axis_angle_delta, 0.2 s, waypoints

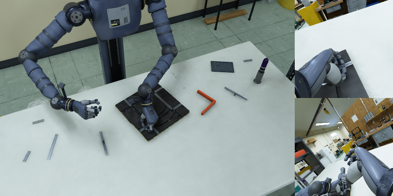R 539 -262 270, 12 98 -15, 95 -7 30, 13, tips 17 27 106, 17 67 108, 7 44 74, -10 40 66, -21 39 59. L 591 -61 17, 2 -33 -95, -97 -25 6, 2, tips 18 -35 106, 19 -60 107, 6 -45 63, -10 -43 56, -22 -42 51. Base. Camera 1427 -424 1369, -58 27 -77, 41 91 0

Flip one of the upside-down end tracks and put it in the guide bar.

right position: 0.1 0.0 0.0; rotation: 0.67 0.63 0.39 1.0; gripper: 1.3; thumb: 0.0 0.1 0.0; index: 0.0 0.0 0.0; middle: 0.0 0.0 0.0; ring: 0.0 0.0 0.0; little: 0.0 0.0 0.0
left position: 0.5 0.2 -0.2; rotation: 0.40 -0.91 0.08 0.7; gripper: 0.0; thumb: 0.1 -0.6 -0.3; index: 0.0 0.4 -0.2; middle: 0.0 0.0 0.0; ring: 0.0 0.1 0.1; little: 0.1 0.1 0.0
base: 0.0 0.0 0.0
